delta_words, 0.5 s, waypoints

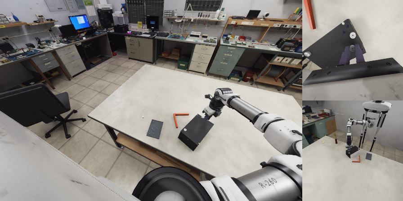R 381 585 412, 0 100 0, 91 0 41, 17. Base. Head 25 45. Camera 716, 0 70 71, 100 0 0

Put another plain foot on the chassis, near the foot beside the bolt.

R right 41 down 1 near 16 cw 5 tipright 1 close 7 E500500
